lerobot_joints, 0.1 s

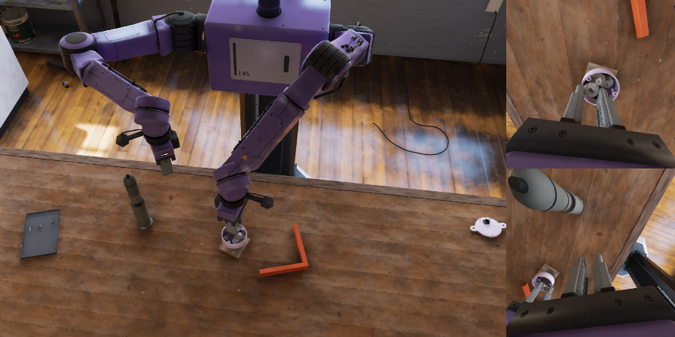R joints 99 62 87 119 -47 -113 -27, 438 -227 937, 0 1 -100, -86 -50 -1, 15. L joints 122 -14 32 73 -8 -62 -43, 529 -29 838, 0 0 -100, 97 -25 0, 25. Torso joints 689. Base. Camera 1179 113 1923, -61 -9 -79, -14 99 0
{"right_j1.pos": 98.8, "right_j2.pos": 62.5, "right_j3.pos": 87.3, "right_j4.pos": 118.9, "right_j5.pos": -47.0, "right_j6.pos": -112.6, "right_j7.pos": -27.0, "right_grip.pos": 16, "left_j1.pos": 121.6, "left_j2.pos": -14.1, "left_j3.pos": 31.7, "left_j4.pos": 72.7, "left_j5.pos": -8.4, "left_j6.pos": -61.6, "left_j7.pos": -43.4, "left_grip.pos": 26, "t1.pos": 688.9, "forward.pos": 0.0, "left.pos": 0.0, "turn_left.pos": 0.0}

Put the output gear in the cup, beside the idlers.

{"right_j1.pos": 98.8, "right_j2.pos": 62.4, "right_j3.pos": 87.3, "right_j4.pos": 118.9, "right_j5.pos": -46.9, "right_j6.pos": -112.6, "right_j7.pos": -27.0, "right_grip.pos": 16, "left_j1.pos": 120.9, "left_j2.pos": -14.3, "left_j3.pos": 31.4, "left_j4.pos": 72.2, "left_j5.pos": -8.6, "left_j6.pos": -61.4, "left_j7.pos": -43.5, "left_grip.pos": 20, "t1.pos": 688.9, "forward.pos": 0.0, "left.pos": 0.0, "turn_left.pos": 0.0}
